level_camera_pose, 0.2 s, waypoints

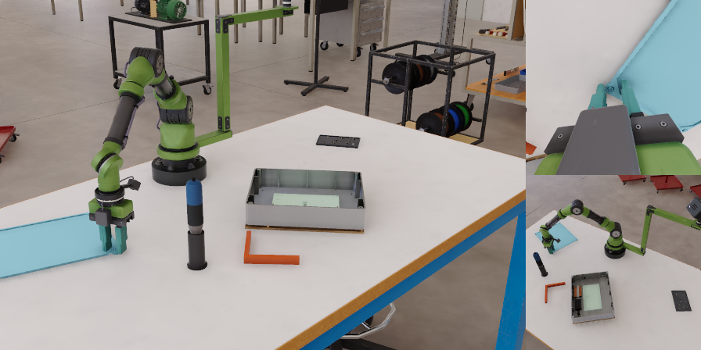R -360 786 1410, -1 100 0, -95 -1 32, 30. Camera 803, 0 39 92, 100 0 0
R410696603499600500405499532030

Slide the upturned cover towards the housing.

R410697603500600500405500532027
